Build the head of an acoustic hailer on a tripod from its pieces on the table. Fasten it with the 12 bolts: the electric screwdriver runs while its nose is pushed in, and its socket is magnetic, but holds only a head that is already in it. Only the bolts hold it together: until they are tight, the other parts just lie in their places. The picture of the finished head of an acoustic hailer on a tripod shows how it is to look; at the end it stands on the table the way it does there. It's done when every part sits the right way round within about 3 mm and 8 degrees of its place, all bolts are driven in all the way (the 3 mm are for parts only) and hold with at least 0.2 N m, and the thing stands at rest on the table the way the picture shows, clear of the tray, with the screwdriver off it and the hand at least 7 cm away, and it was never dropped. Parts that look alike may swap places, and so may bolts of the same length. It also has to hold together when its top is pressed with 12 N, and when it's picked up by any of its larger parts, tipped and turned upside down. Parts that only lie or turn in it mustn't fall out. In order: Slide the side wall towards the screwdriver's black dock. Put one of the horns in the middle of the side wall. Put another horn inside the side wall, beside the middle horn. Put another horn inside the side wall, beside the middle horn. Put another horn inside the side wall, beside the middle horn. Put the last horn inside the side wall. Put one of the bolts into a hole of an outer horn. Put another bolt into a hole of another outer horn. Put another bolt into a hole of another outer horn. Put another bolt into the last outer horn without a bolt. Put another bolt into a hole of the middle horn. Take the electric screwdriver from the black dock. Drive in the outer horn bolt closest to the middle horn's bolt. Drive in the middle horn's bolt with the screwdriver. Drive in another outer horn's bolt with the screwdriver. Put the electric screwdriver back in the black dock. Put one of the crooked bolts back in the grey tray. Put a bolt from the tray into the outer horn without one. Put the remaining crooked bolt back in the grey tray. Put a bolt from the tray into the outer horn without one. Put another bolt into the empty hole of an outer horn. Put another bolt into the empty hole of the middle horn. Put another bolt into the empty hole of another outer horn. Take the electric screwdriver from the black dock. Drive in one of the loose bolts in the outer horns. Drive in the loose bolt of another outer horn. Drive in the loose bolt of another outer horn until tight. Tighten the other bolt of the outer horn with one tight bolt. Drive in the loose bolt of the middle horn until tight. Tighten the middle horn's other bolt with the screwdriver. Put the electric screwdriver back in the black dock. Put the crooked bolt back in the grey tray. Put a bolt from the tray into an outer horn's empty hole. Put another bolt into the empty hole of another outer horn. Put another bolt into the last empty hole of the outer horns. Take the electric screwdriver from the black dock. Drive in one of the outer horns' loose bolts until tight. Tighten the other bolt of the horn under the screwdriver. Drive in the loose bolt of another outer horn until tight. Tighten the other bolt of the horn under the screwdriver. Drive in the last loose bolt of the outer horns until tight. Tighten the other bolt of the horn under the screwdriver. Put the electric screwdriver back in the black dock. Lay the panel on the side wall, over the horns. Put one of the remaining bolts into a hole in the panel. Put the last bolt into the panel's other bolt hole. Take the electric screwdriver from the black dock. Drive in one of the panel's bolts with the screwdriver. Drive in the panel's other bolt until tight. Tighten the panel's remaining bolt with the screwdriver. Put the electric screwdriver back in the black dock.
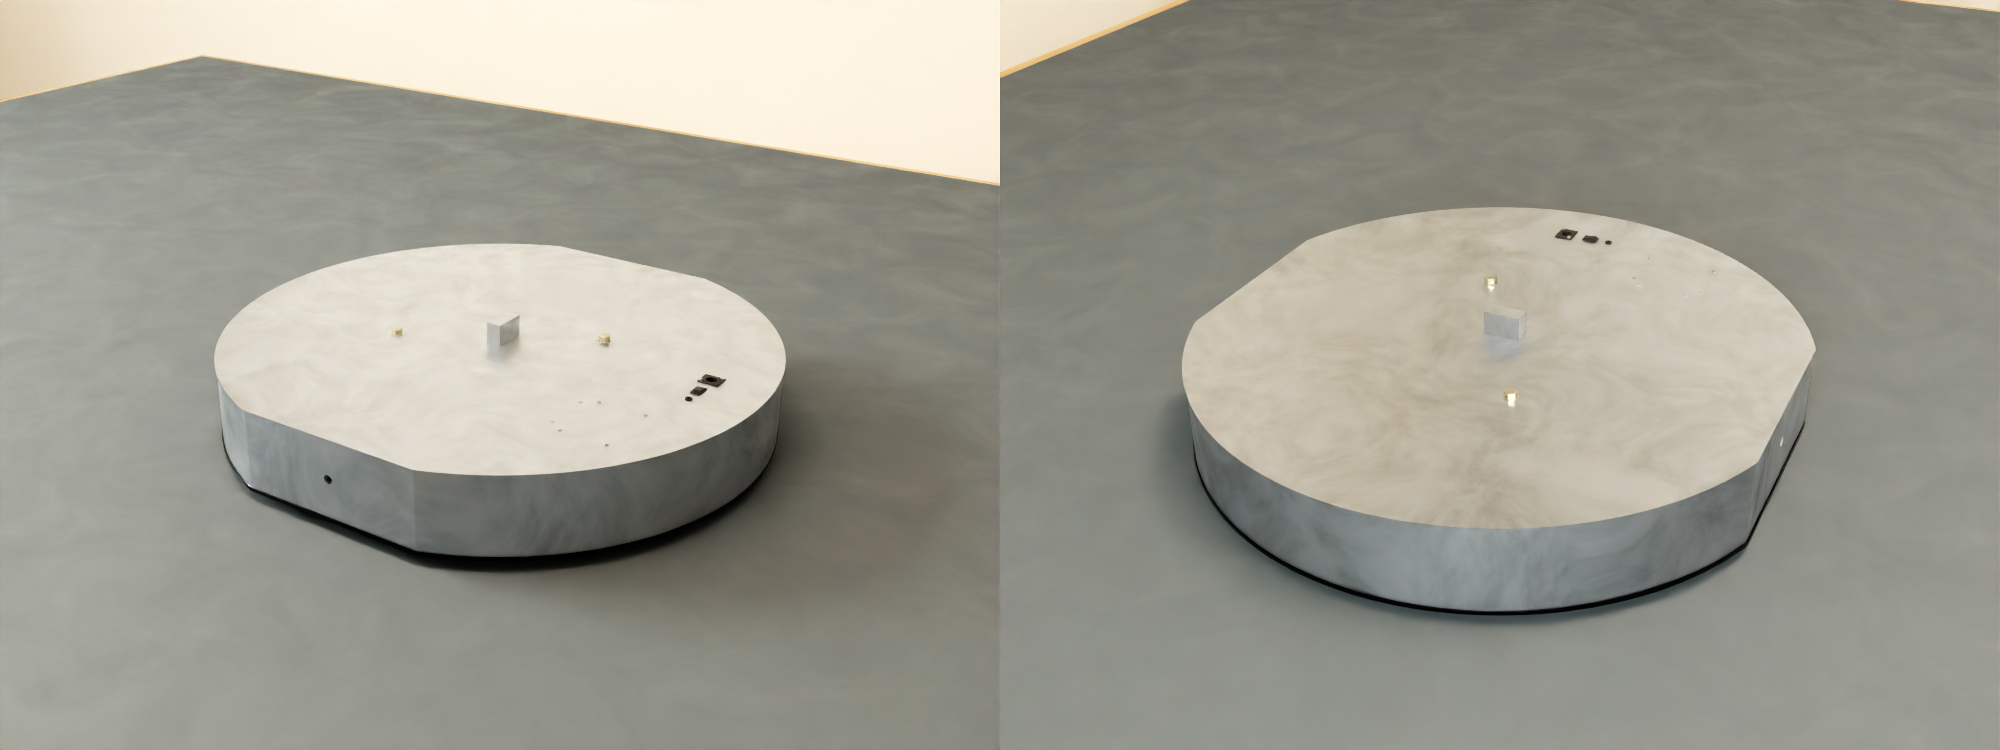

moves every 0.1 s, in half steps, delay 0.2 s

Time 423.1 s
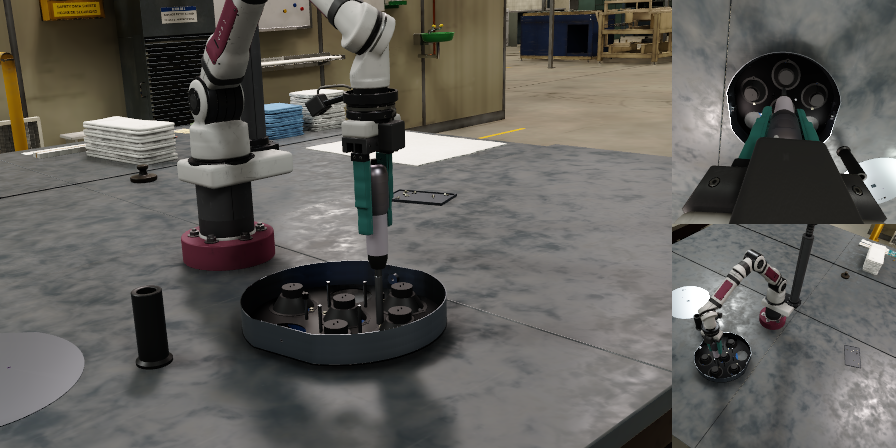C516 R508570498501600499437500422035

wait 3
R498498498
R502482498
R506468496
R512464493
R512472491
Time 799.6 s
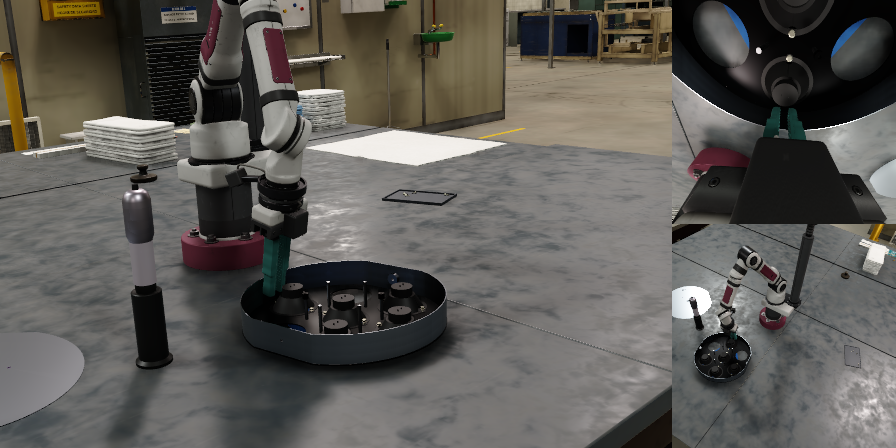C516 R470601526485597516437503422011

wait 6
R500504500
R500512500
R500520502
R498516502
hold
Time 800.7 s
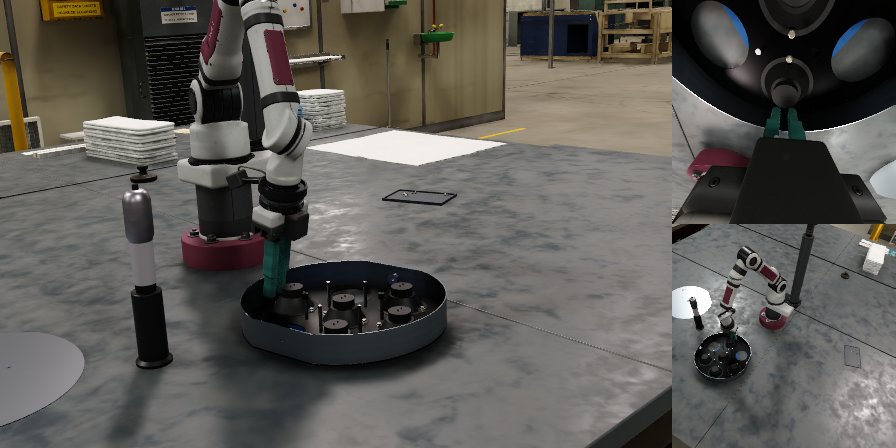C516 R470603526485597516437503422011

hold
hold
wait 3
R500500500500500500496
hold
R500500500500500500497
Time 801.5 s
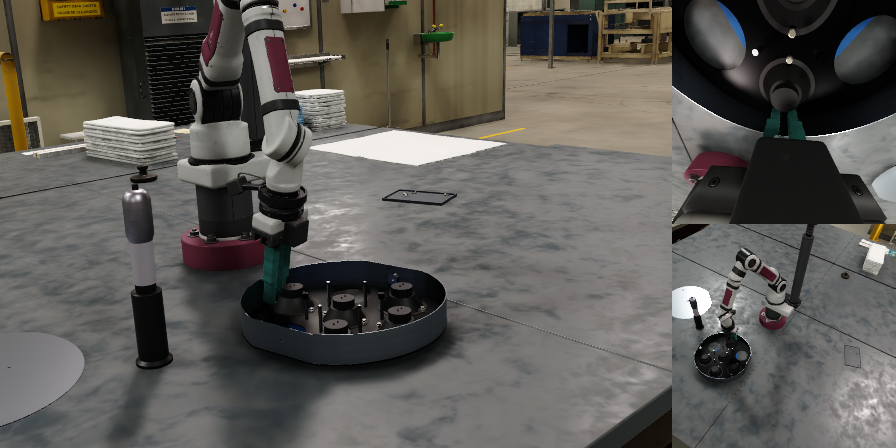C516 R470604527485597516437503422010

R500500500500500500497
hold
hold
hold
hold
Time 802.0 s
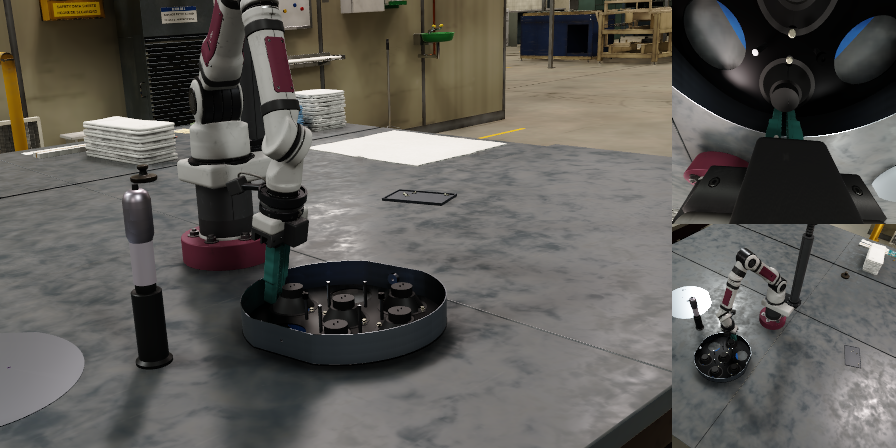C516 R470604527485597516437503422006

hold
hold
hold
hold
hold
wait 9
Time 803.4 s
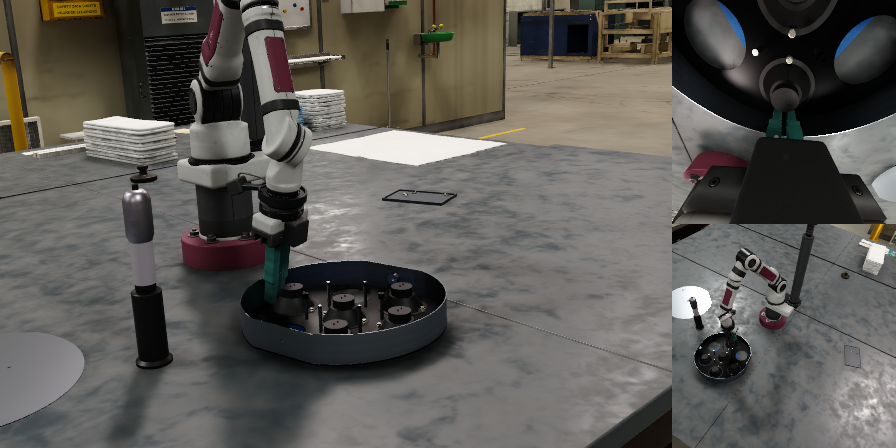C516 R470604527485597516437503422006

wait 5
R502498500
R502494498
R502488498498500498500
R502486496494500494500
R504484498489500491500
R504482498483500487500
R502478500479500485500
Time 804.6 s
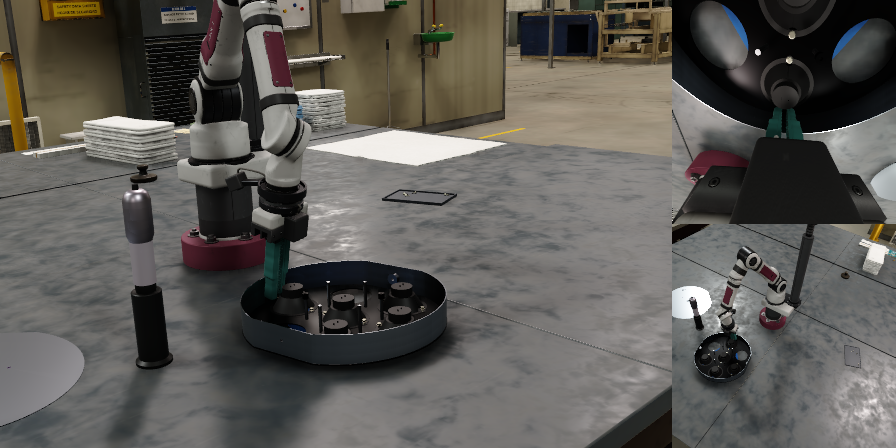C516 R470602526487598513437502422006

R500480500481500487500
R500486500487500491500
R500492500
hold
R500500500500500500500
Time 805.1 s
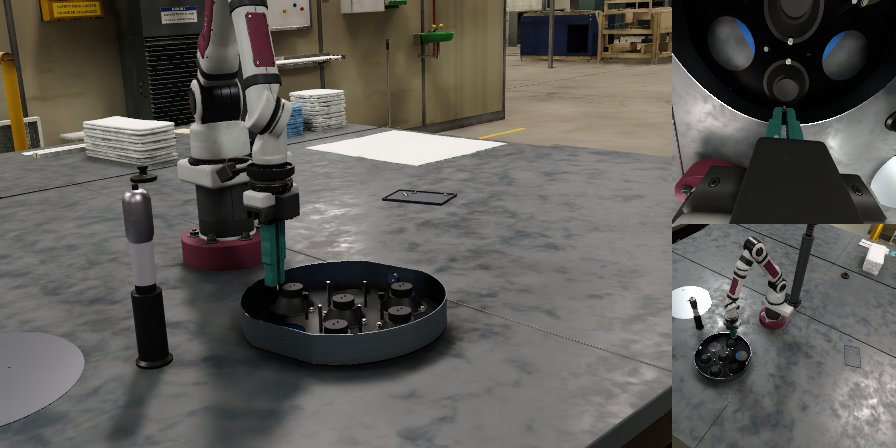C516 R471598526498600499437498422006

hold
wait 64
R500508502
R496524502
R492536504
R494528504
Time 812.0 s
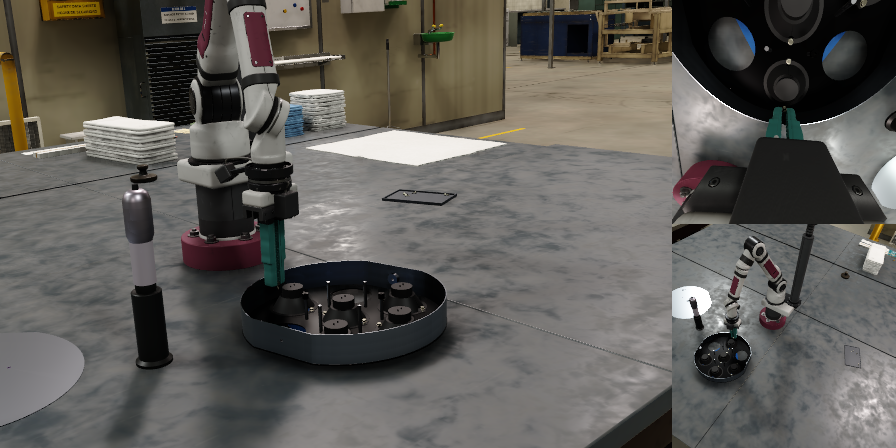C516 R470600526498600499437498422006

R498512502
hold
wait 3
R500502500
hold
R500502500
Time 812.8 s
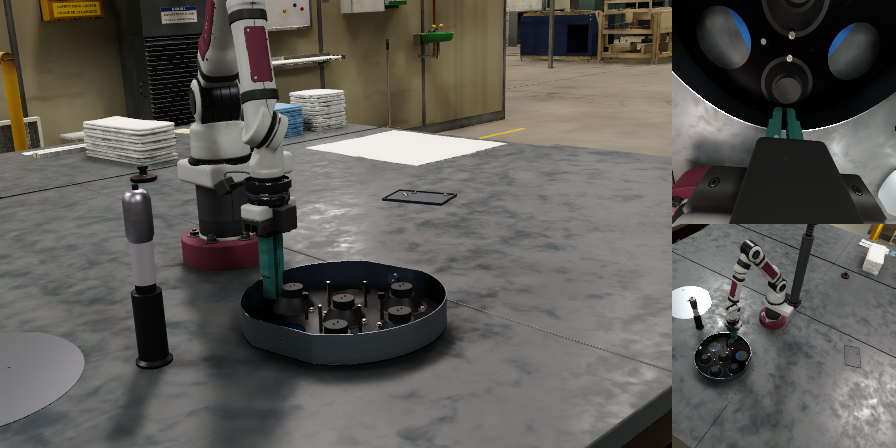C516 R470603527498600499437498422006

R500502500
R500504500
hold
hold
R500502500
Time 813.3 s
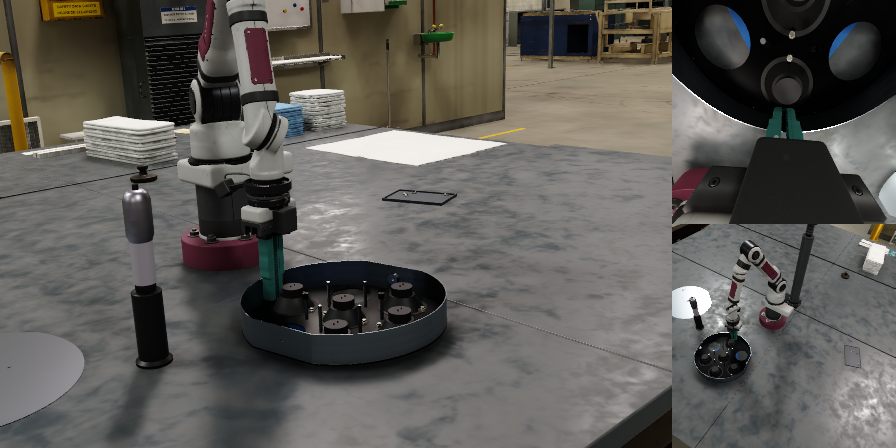C516 R470604527498600499437498422006

hold
R500502500
R500504500
hold
R500504500
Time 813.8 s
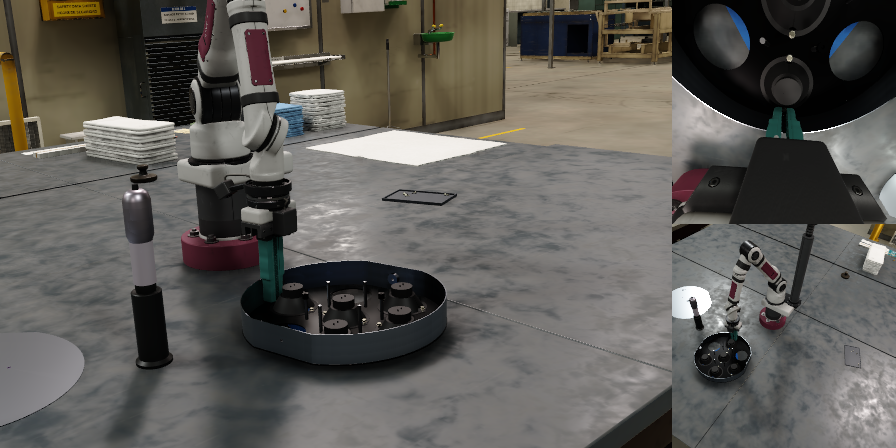C516 R470605527498600499437498422006

hold
hold
hold
hold
hold
R502504498
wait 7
R500504500
hold
hold
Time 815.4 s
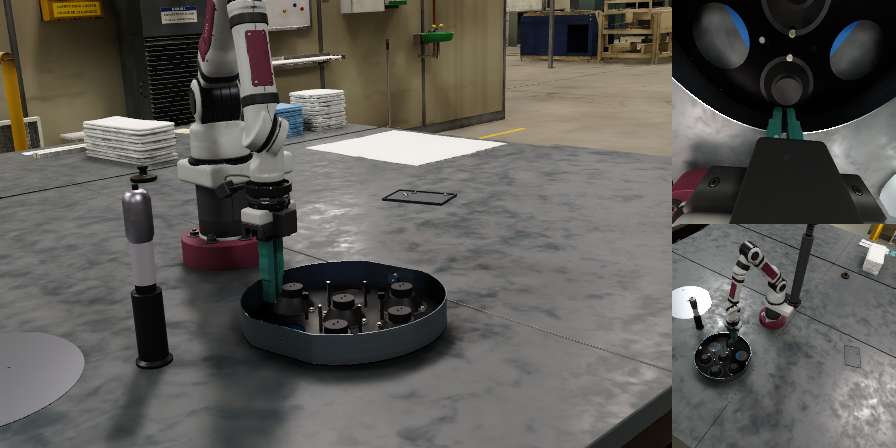C516 R469605527497600499437498422006

hold
hold
R502504500
hold
hold
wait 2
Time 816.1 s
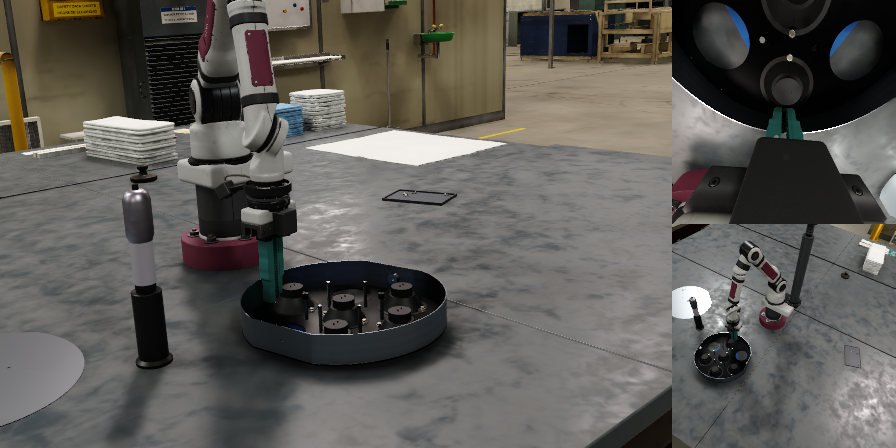C516 R469605527497600499437498422006

hold
hold
hold
hold
R502502500
R502500500
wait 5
R500502500
hold
R502502500
R502502500
hold
hold
hold
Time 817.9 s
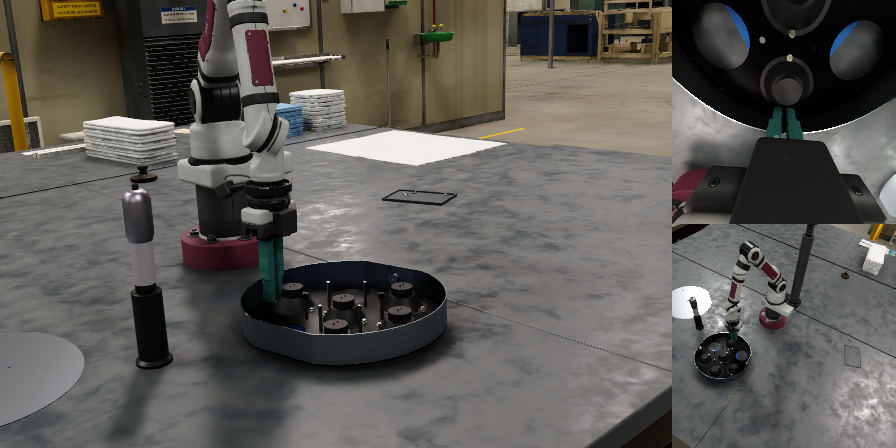C516 R470605527497600499437498422006

hold
hold
R502502500500500498504
hold
hold
R502502500500500500500
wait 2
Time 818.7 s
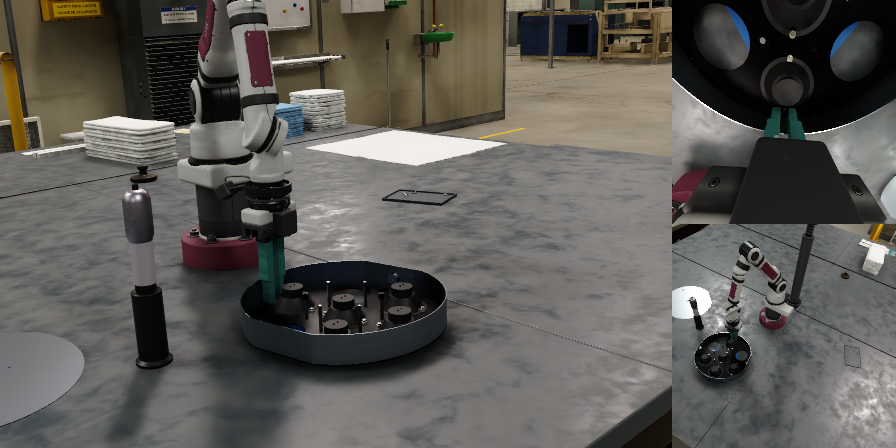C516 R470605527498600499437498422010

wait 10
R500490498
R504474496
R506464496
R504468498
R502478498
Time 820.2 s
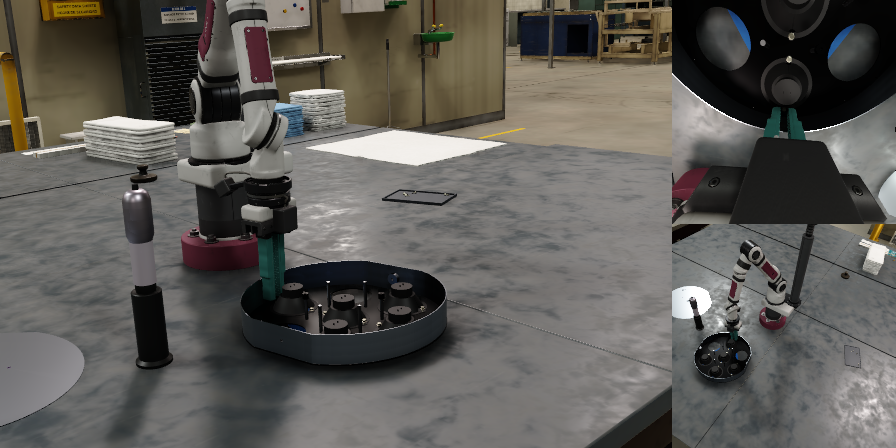C516 R470601527498600499437498422010

hold
hold
hold
hold
hold
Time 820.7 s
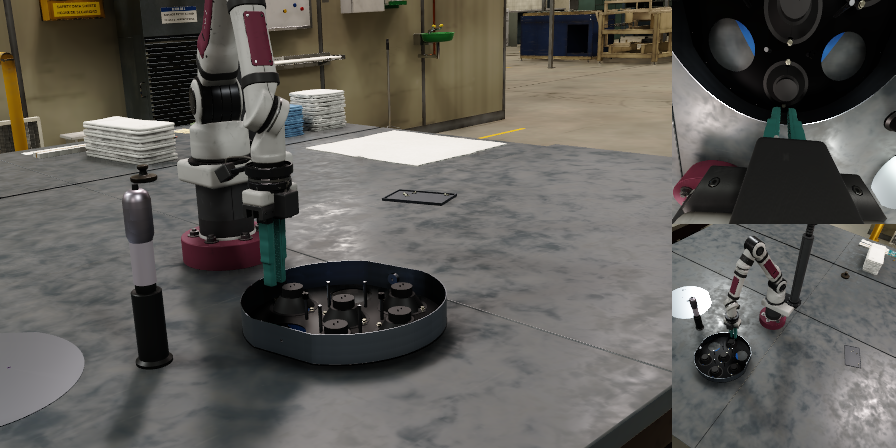C516 R471598526498600499437498422010

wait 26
R500494500500502500500
R498478498500506500500
R494462492500514500500
R485446477500526500500
R475440457500538500512
R462448440500548500500
R450456431498552500536
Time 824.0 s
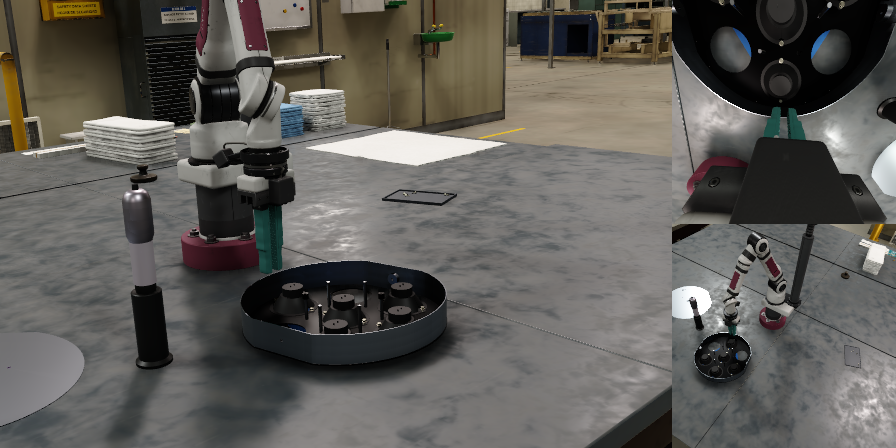C516 R468587522498600499425498434010

R436460436498556500500
R425458448498558502526
R414460469500558502500
R413462483500554502500
R419468485498546502500
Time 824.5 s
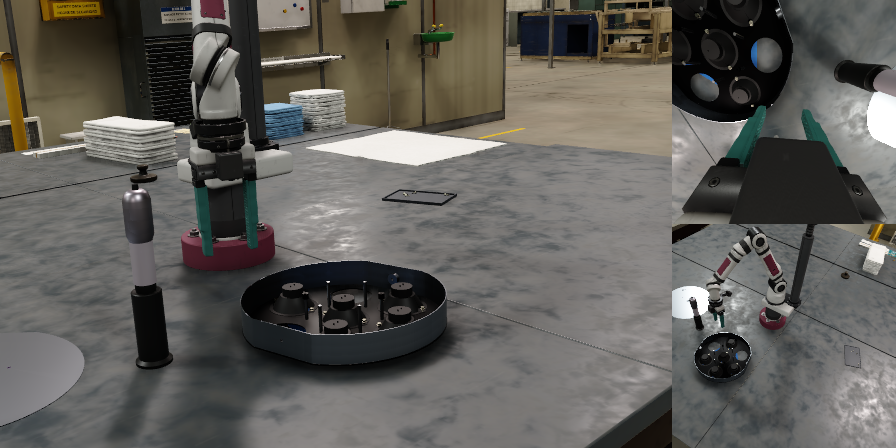C516 R454577508498600499404498472062

R433474478498540502500
R452482467500532502500
R472490462500524502500
R486496465
R494498474498506500500
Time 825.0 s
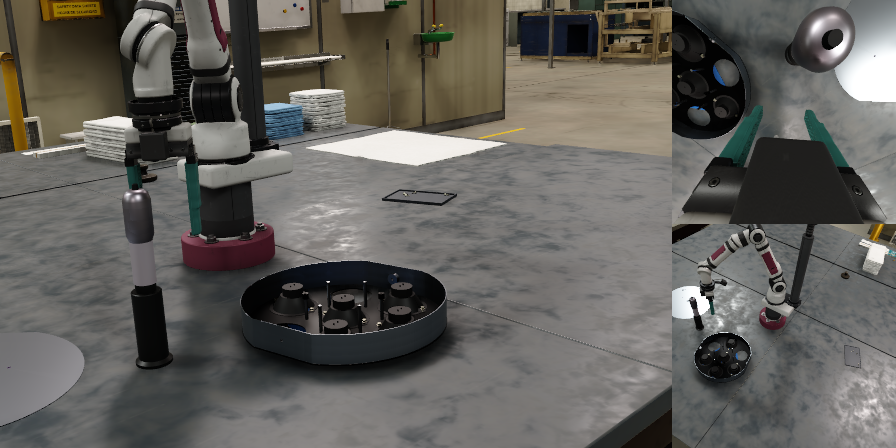C516 R438570502498600500400498508062

R499500486
R500500494
hold
hold
hold
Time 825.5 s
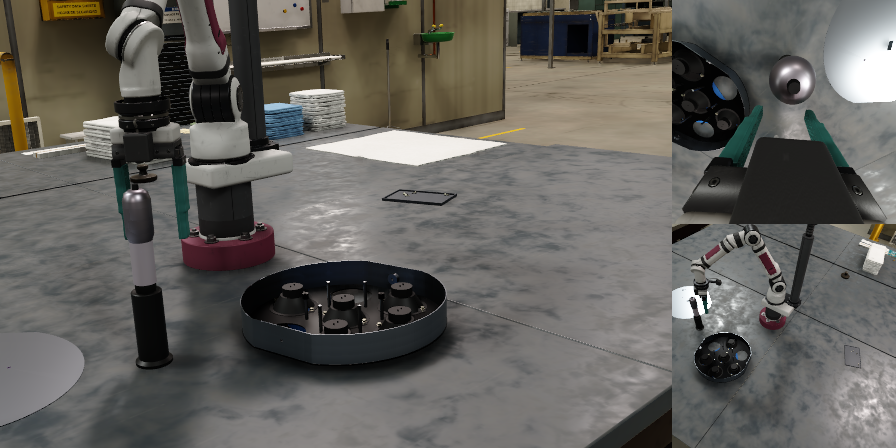C516 R437570498498600499401498513062

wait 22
R500502496500500500497
R499506482
R498510468500500500496
R496510458
R495508456
R496504460
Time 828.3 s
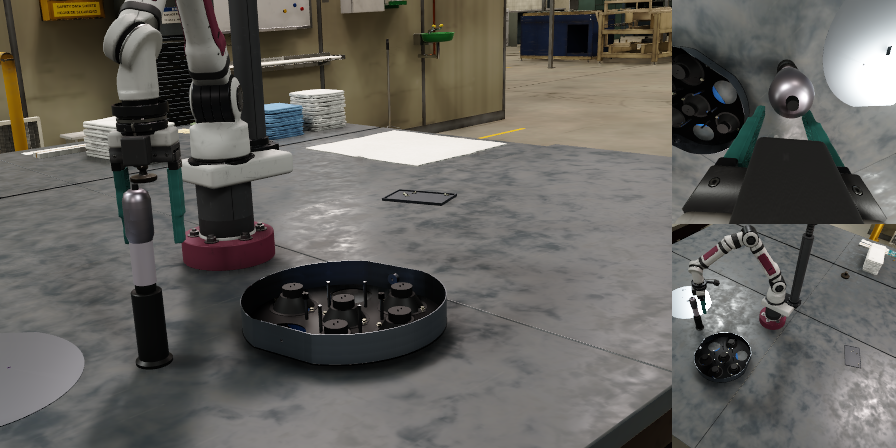C516 R436571493498600499401498512055

R496502464500500502495
R494502470
R497502478498500500500
hold
R500500496
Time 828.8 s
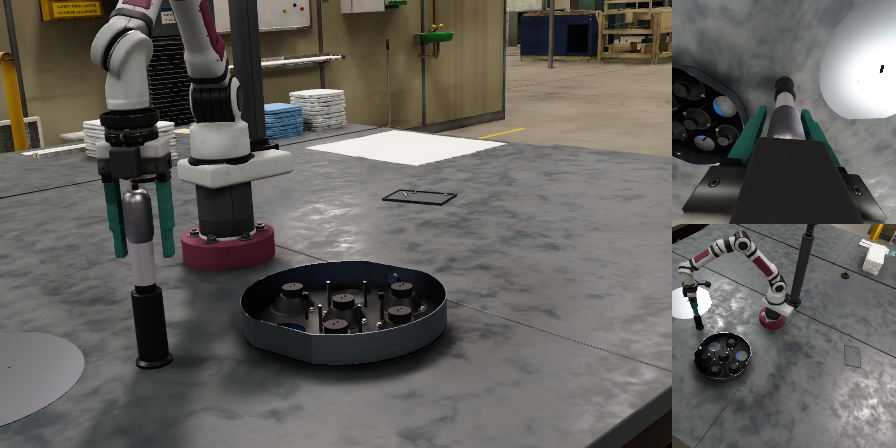C516 R435572484497600500401497513050

hold
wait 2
R500500500500500500460
R500500500500500500460
R500500500500500500460
R500500500500500500460
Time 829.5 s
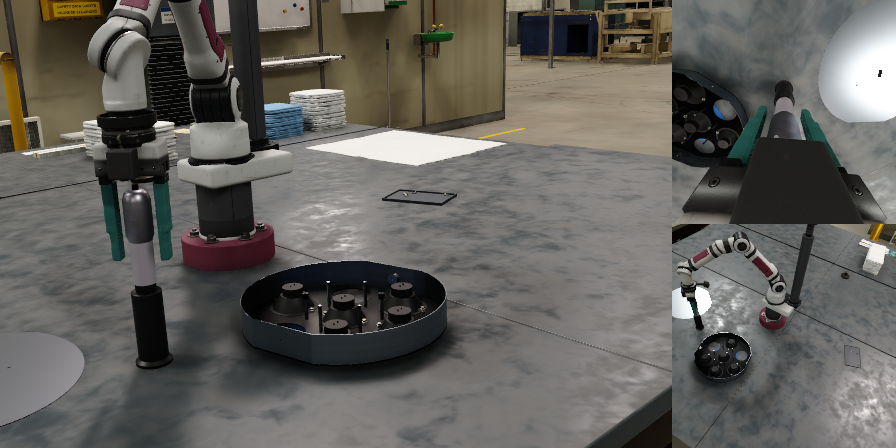C516 R435572483498600499401498513048

hold
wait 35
R502494500
R502476500
R500454500
R498438498
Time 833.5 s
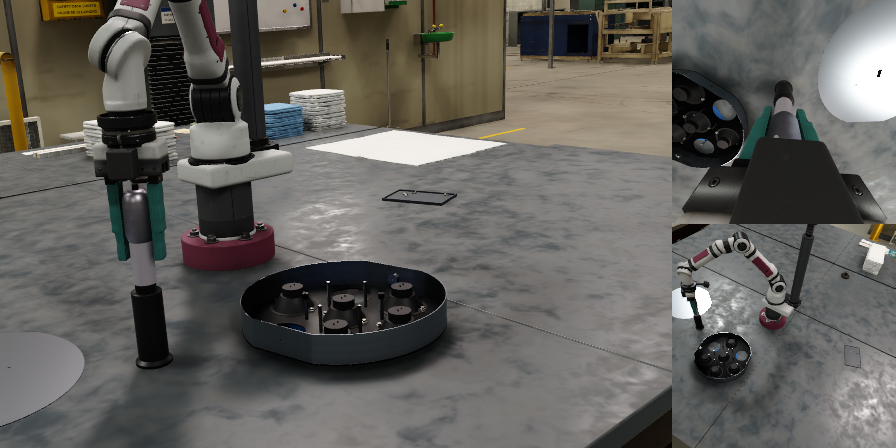C516 R435571483497600499401498513035

R498430498
R498428498
R500428500
R500430500500498500500
R512436501500494500500
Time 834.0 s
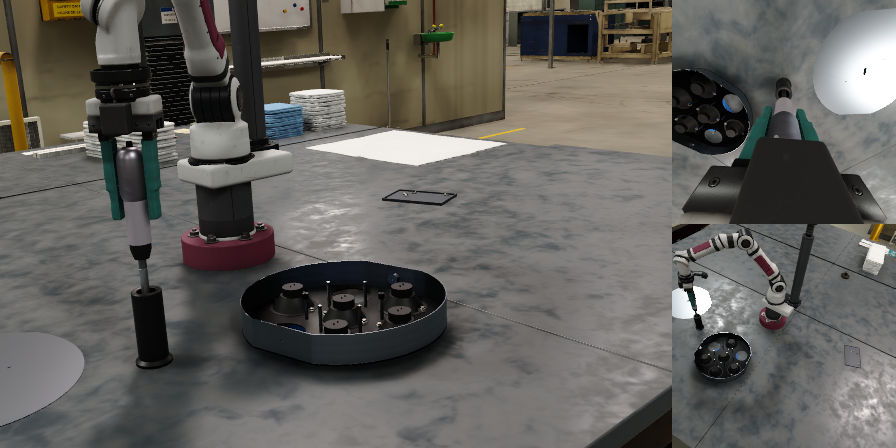C516 R435555483498600499401498513035

R540456502500480500500
R572478504500466500500
R591500509500454500500
R599516512502448500500
R605526510502444498500
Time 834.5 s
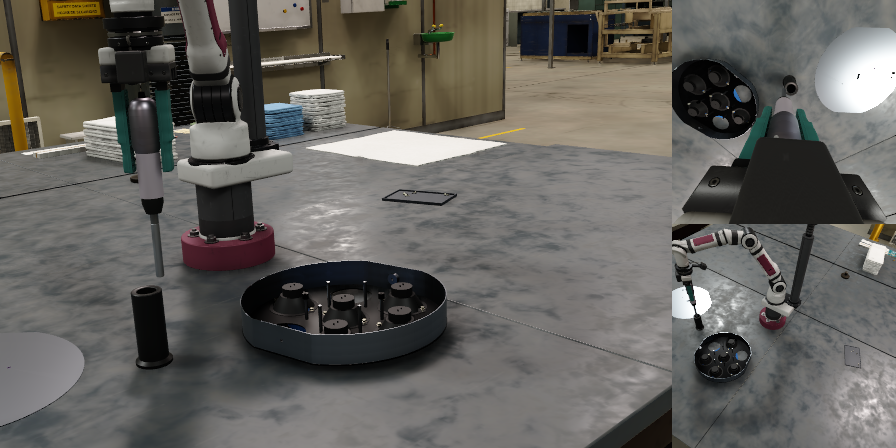C516 R445544484497600499400497496035

R607530508500444498500
R605534508500444498500
R601534506500444498500
R592538505500448498500
R580538505500458498500
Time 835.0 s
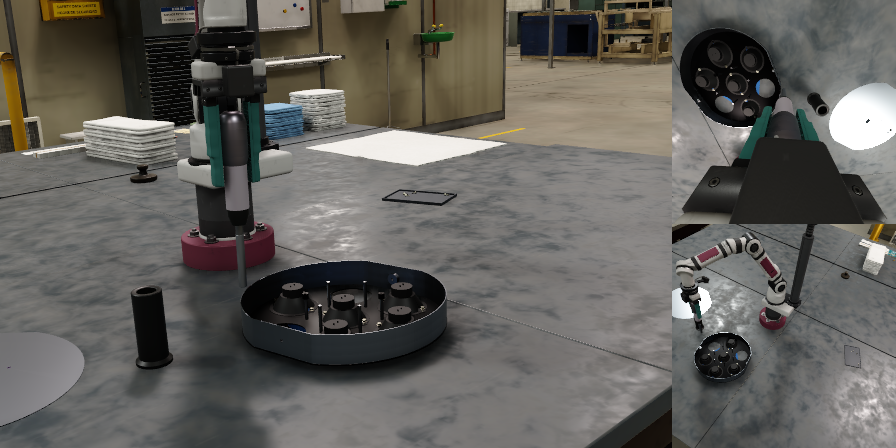C516 R471552486497600498414497449035

R564538504500466498500
R546536505500474498500
R528532502500482498500
R512524501500490500500
R504512500500496500500
